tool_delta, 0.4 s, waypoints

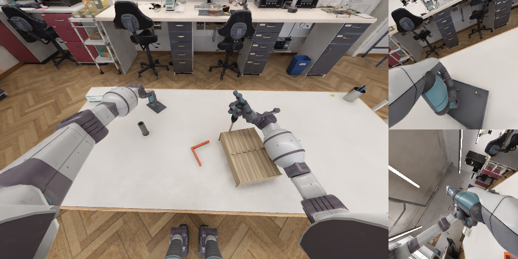R 170 453 424, -76 -28 -59, -56 -17 81, 0, tips 86 116 98, 31 48 92, 7 38 76. L -325 748 812, 18 98 0, 8 -2 -100, 2, tips 24 -43 133, 27 -75 136, 8 -55 93. Base. Camera 762, 0 81 59, 100 0 0

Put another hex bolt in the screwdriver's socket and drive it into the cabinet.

R498500499500500500500t497502501i501501496m501503497 L500500499500500500499t500500500i501500500m500500500 B500500500
